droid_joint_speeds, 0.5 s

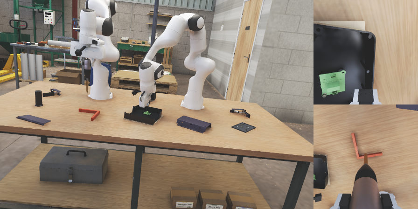R joints 13 -22 -9 144 -4 58 19, 476 -339 317, 0 0 -100, -23 -97 0, 37. L joints 48 18 2 137 14 44 109, 319 18 73, -34 12 -93, -88 31 36, 0. Camera 1781 46 527, -95 2 -30, -1 99 10

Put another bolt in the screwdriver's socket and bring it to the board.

[-0.08, 0.10, -0.13, -0.16, -0.03, 0.05, -0.21, 0.66, 0.00, 0.00, 0.00, 0.00, 0.00, 0.00, 0.00, 0.99]
